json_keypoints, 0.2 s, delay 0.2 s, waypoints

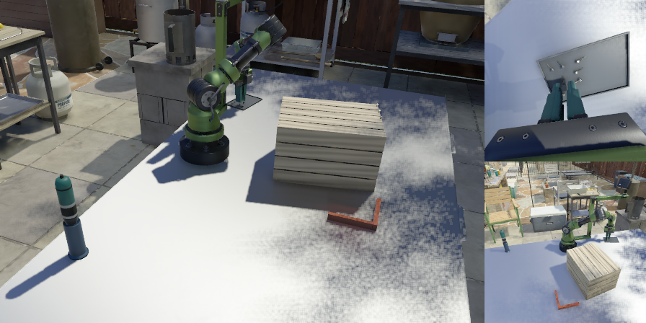R -26 425 35, 0 0 -100, 36 93 0, 12. Camera 542 -1176 745, -28 81 -51, 94 34 3
{"arm": {"points": [-26.4, 424.2, 154.6, -31.7, 409.6, 34.6, -20.2, 439.6, 34.7]}}

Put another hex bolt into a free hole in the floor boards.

{"arm": {"points": [-28.2, 422.6, 144.0, -34.1, 408.3, 23.9, -21.4, 437.7, 24.0]}}
